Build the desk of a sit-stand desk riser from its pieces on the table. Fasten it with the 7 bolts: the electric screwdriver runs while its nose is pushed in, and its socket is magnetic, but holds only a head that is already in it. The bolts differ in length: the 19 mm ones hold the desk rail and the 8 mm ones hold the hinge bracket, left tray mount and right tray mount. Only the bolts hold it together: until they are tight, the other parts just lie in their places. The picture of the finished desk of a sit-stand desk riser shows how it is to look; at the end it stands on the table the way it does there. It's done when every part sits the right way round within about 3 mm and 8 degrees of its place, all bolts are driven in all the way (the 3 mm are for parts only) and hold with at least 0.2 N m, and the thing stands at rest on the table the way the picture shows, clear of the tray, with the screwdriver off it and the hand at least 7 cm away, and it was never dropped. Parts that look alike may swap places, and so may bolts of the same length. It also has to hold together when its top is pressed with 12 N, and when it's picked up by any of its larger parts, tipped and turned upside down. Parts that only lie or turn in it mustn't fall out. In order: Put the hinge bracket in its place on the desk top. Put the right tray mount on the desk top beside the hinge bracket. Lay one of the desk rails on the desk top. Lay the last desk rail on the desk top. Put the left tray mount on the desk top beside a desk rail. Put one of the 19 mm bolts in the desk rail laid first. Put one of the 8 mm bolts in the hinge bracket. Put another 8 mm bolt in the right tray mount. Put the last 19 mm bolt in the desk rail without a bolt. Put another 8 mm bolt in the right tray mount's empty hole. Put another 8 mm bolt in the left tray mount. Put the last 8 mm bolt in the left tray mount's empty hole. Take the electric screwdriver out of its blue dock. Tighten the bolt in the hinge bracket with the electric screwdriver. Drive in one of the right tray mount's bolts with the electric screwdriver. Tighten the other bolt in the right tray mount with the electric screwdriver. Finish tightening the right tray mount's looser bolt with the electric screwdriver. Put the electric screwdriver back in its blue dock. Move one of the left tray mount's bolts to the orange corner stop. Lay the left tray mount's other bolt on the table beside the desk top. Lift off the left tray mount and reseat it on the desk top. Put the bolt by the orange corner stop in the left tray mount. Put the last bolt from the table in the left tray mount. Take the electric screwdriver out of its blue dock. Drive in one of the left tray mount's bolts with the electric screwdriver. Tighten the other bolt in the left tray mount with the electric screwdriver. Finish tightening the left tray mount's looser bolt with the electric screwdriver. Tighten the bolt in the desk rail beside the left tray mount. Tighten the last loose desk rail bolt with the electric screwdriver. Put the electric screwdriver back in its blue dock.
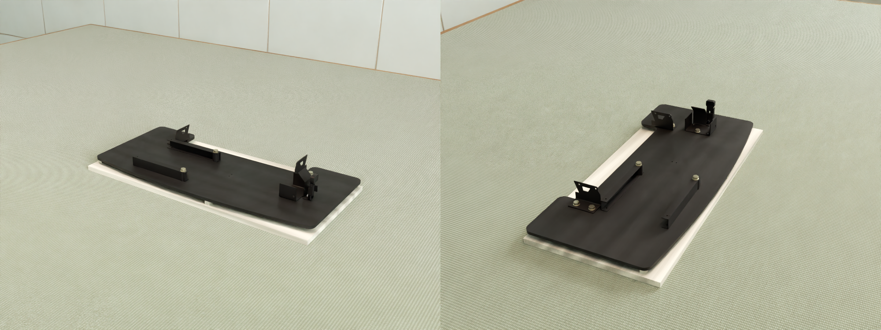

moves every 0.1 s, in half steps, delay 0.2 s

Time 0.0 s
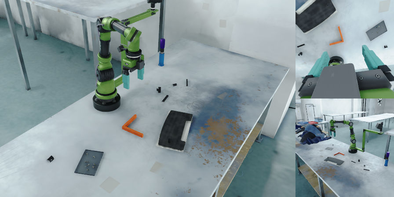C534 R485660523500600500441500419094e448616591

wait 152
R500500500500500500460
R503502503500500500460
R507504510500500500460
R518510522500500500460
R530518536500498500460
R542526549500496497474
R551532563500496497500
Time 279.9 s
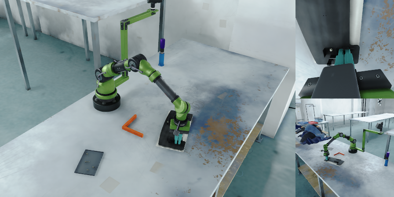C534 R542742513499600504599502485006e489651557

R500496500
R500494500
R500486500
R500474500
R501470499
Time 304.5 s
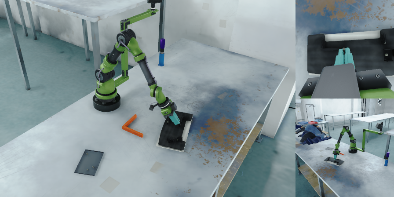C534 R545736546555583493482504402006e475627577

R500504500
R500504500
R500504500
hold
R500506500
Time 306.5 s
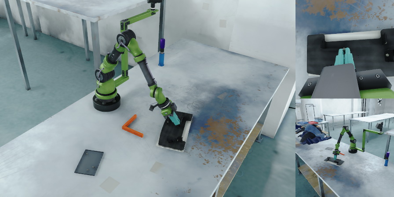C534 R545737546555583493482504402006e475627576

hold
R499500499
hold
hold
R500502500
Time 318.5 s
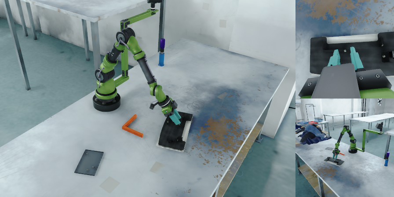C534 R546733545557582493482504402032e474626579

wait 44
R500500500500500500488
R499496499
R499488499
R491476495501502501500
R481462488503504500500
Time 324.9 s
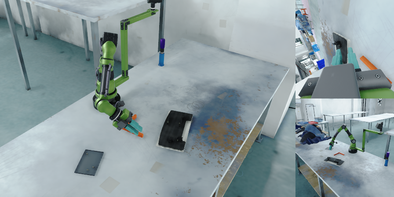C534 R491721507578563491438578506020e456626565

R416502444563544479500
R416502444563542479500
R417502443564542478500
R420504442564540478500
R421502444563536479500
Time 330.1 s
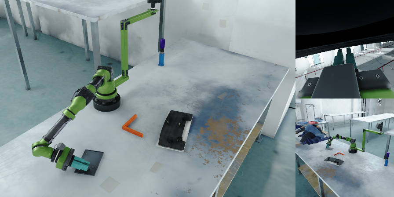C534 R435739469592537489512500599012e427682527

R500512500
R500510500
R500506500500500500488
hold
R500502500
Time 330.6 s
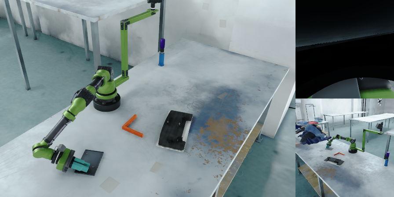C534 R435742469592537489512500599012e426683527

hold
hold
hold
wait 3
Re485488505
hold
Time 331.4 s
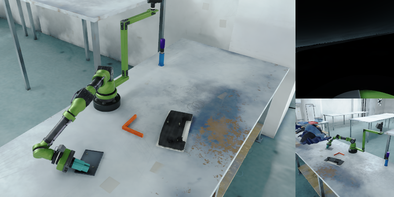C534 R435742469592537489512500599006e426684527

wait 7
R500500500
R500496500
R500490500e508496500
R503472500
R509454502497496500500
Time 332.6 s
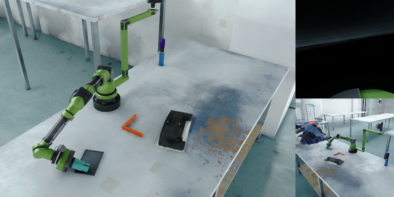C534 R435742469592537489512500599006e425682527

R529440510490488505500
R554436518483480506500
R576448524475468510500
R586466528468456511500
R588482529459444512500
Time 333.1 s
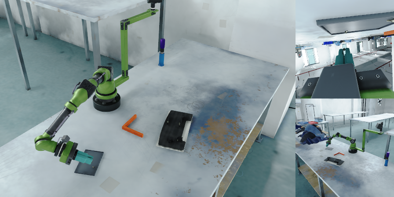C534 R441729471592539493504507600006e431670529

R585492529452436510500
R581496531448430506500
R573500532448426504500e538490506
R568502535448426501500
R564502537449424496500
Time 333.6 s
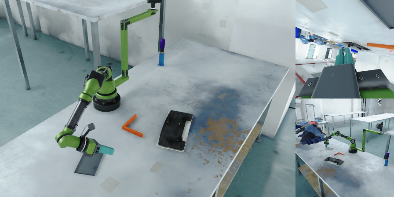C534 R465724479582552523452543576006e442661531

R558500534452424493500
R555500532454424491500
R552500529456422489500
R552500526457420488500
R549500523460420485500
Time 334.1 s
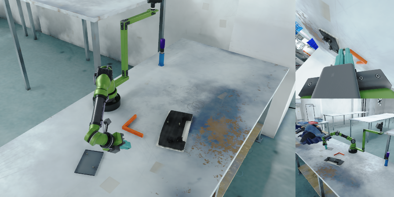C534 R482725489558567547424565500006e451657534

R546500524461420483500
R545500522462418482500
R547498519465416482500e540488518
R547498516465416482500
R546500515468416481500
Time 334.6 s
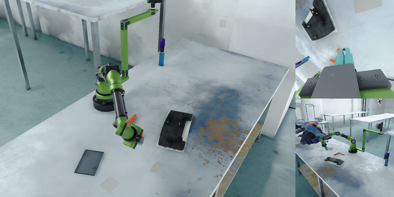C534 R495725495529581552465559427006e460655537

R547500514471416481500
R552498515471416481500
R553498516472416483500
R556500516474418484500
R562500516475420483500
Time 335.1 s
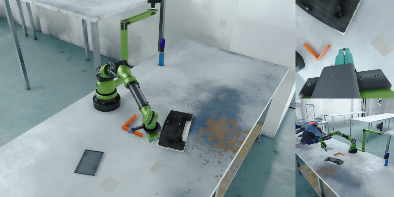C534 R509725500506592539542533416006e470651543

R564502519477420484500
R569504523478424488500
R572506525480430489500
R575514528483438489500
R578520528484448491500
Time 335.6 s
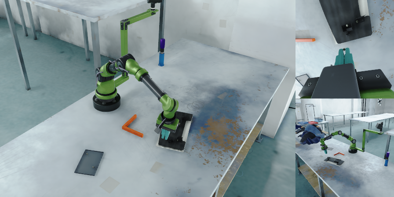C534 R526725505497599517594508467006e477648549

R569536528488462495500
R553546522493476496500
R532540513497490497500
R514526505499498499500
R503514500
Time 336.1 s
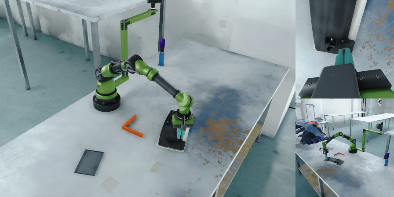C534 R545733512499600503599501510006e485652553

R500508500
hold
hold
hold
hold
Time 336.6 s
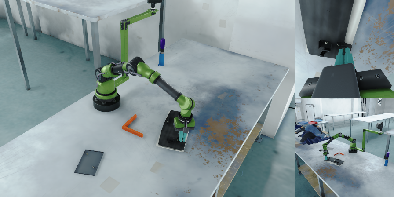C534 R547737512499600503599500511006e487654553

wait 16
R501502499
R501508499
R500518500500498500500
R500520500
R500514500
R500506500
R500504500
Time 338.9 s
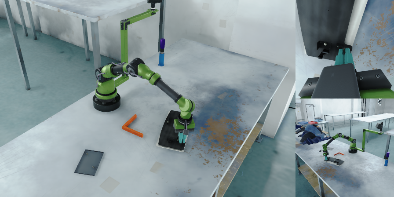C534 R547740512499600503599500512006e487655552

hold
R500504500
hold
R500504500
hold
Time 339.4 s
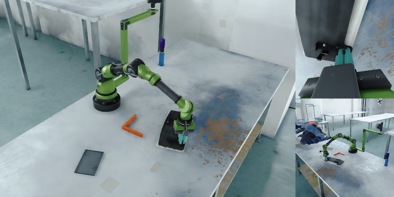C534 R547741512499600503599500512006e488656552

hold
hold
R500500500
hold
hold
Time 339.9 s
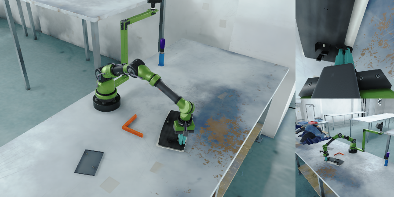C534 R547742512499600503599500512006e488656552

hold
hold
hold
R499500499
R499502499
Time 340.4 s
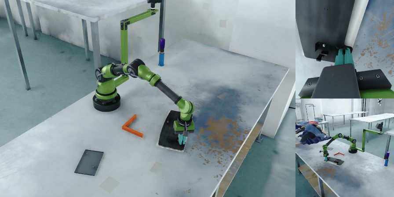C534 R547742512499600503599500512006e488656552

hold
hold
R500502500
hold
R501504501
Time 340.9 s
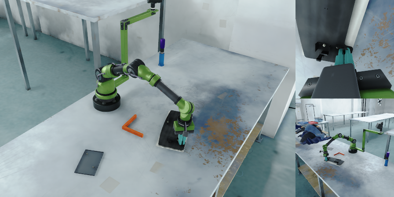C534 R547742512499600503599500512006e488656551

hold
hold
hold
hold
hold
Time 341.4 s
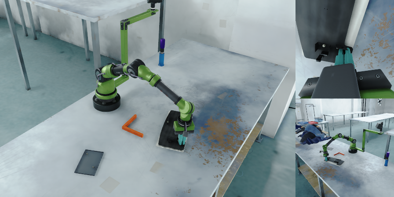C534 R547742512499600503599500512006e488656551

hold
hold
hold
R500502500
hold
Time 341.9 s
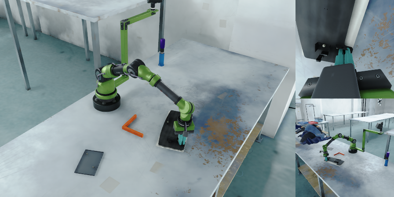C534 R547742512499600503599500512006e488656551

R500500500
R500500500500500500514
R500500500500500500506
hold
hold
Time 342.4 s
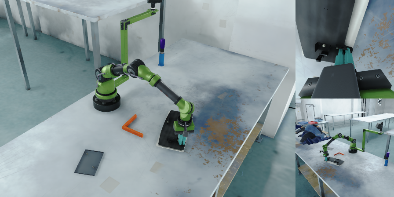C534 R547742512499600503599500512006e488656551

hold
hold
hold
R500498500
R500496500
R500486500
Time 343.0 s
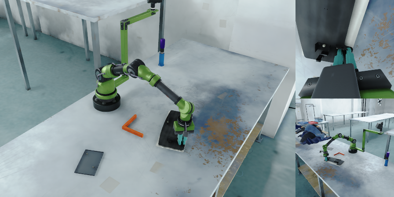C534 R547742512499600503599500512012e488656551

R501476499500500500520
R500474500
R500476500
R500484500
hold
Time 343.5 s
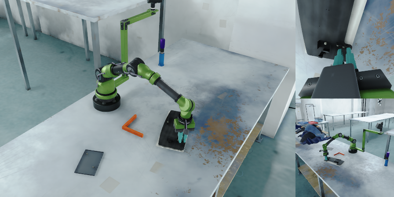C534 R547738512499600503599500512012e487654552

hold
R500500500
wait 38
R500498500500500500488
R497492500
R491480498
R480464498499500499500
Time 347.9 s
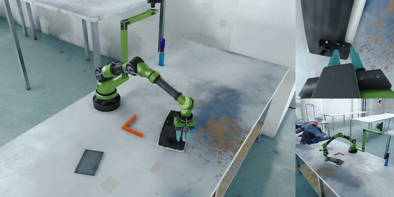C534 R547736512499600503599500512032e487653553

R462456494494500497500
R436458490491498498500
R416468485488496495500
R403480484483494492500
R399488483477494492500
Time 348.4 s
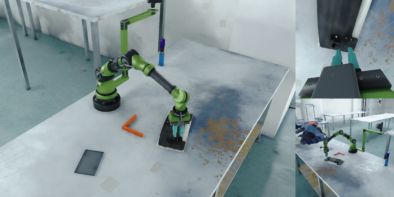C534 R538727511501600499599499512020e479643555

R400494484473494491500
R402498483470492491500
R400498481468492490500
R399500480468492490500
R400502481468492490500
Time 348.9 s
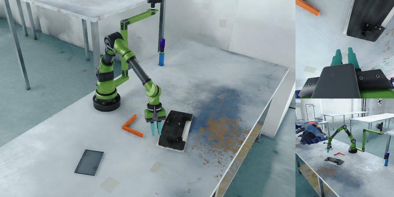C534 R511723506510597476598494520020e459626567

R403504481467492491500
R403502481469492493500
R402500483469492493500
R399498483467494491500
R399498483467494491500
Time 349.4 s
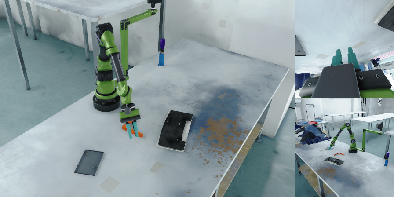C534 R483724501522584449595493529020e447619578

R399498480466494493500
R402500480467494494500e487512464
R403502481470496494500e494520448
R407512483474496495500e490532431
R404524483479498497500e487544414
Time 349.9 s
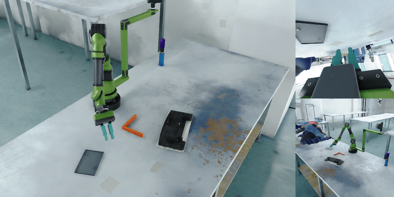C534 R455724496530562428593496536020e441620575

R417540486484498496500e490560404
R439558490490498499500e497572402
R463560493494498500500e501568419
R486542495497500500500
R497524497
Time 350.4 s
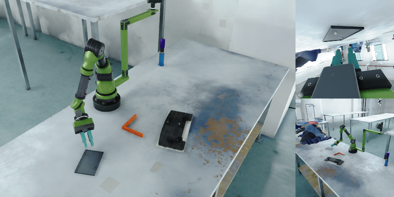C534 R432733493534548419592499539020e439633552

R500512500
R500506500
hold
hold
hold
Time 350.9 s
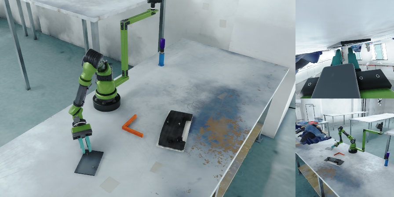C534 R430740492534547419592500539020e438640545

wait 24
R500500500500500500492
hold
hold
hold
hold
R499502501
R499504501
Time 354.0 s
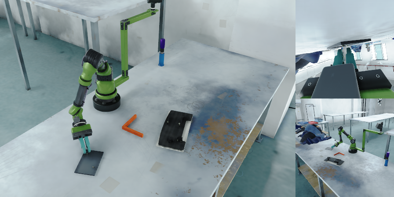C534 R430740492534547419592500539012e438640545

R499504501
R499506501
R500508500
R500510500
R500508500
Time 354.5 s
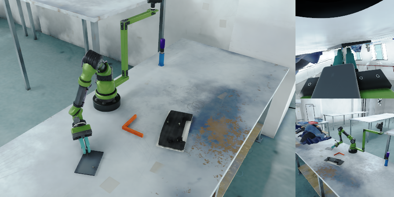C534 R429741493534547419592500539012e438641544

R500506500500500500488
hold
hold
hold
hold
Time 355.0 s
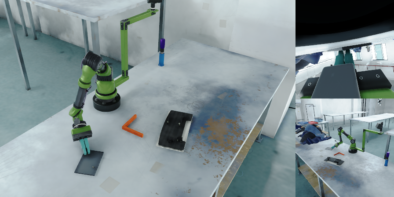C534 R429742493534547419592500539006e437643543

hold
hold
hold
hold
Re519510491
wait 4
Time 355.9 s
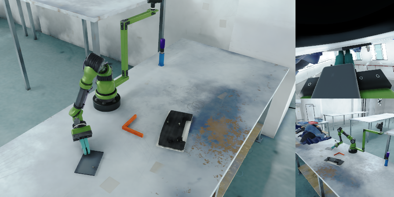C534 R429742493534547419592500539006e440644542

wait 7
R500498500
R500492500
R503474500
R506456503500498500500
R527442512501492499500
R555434520501486496500
R575446528504478496500
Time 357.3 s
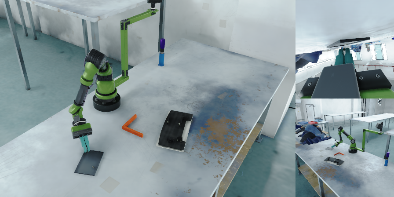C534 R430737493535547419592500539006e441639546

R590466532507470495500
R597480530508462497500
R599490531510454495500
R599496531514448497500
R598500533516444501500
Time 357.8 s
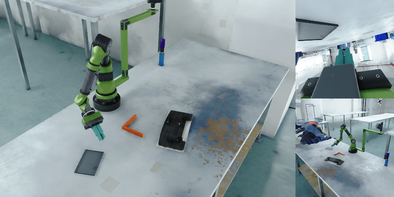C534 R451725500554549432580495560006e448627561

R595502539516444504500
R592502544516442506500
R590500547515442514500
R587500550513442518500
R586500555511440521500
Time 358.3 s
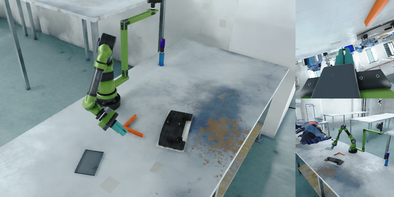C534 R478725510578558476540484591006e454627562

R584500559510440525500
R583500560504440528500
R579498559498440531500
R576498562491442533500
R576498562486442533500
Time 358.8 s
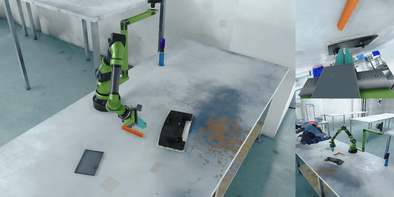C534 R502725526562574524489478597006e466627567

R575498561480444533500
R573502559474446531500
R573502556468450525500
R576500554464452521500
R580502552464458516500e545514566
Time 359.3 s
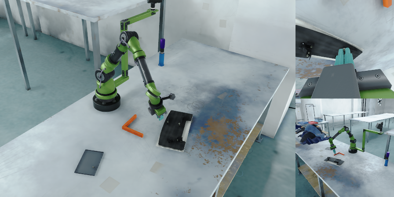C534 R523724542518593533445481581006e480629579

R584504550466466510500
R586508552472472504500
R583514552477478501500
R574532547484486499500
R562550539493492499500
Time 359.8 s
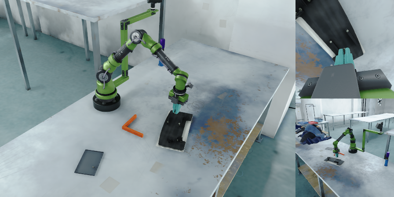C534 R545725557497600504420495560006e491633596

R539546525496496499500
R515530511
R503518503
R499510499
R499504499
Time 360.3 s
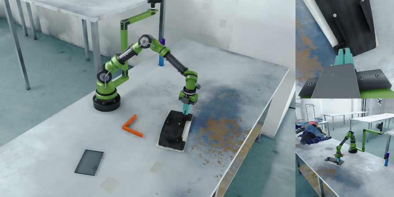C534 R559735565497600495416500554006e501642601

hold
hold
hold
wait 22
R497502500
R497508500
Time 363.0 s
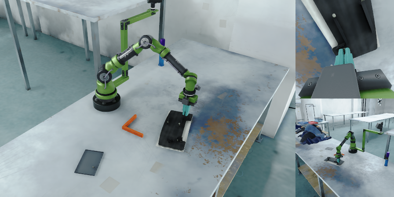C534 R559737565497600496416500554006e501642601

R497516500
R497518500
R500514500
R500510500
hold
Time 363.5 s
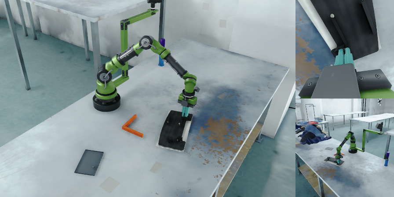C534 R558740565497600496416500554006e502643601

R500502500
R500504500
R500504500
R500502500
R500502500
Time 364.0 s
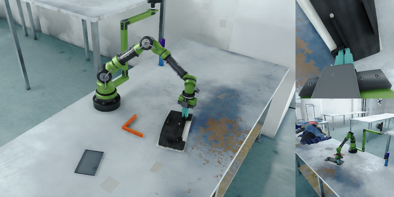C534 R558741565497600496416500554006e502644601

hold
R500502500
hold
hold
hold
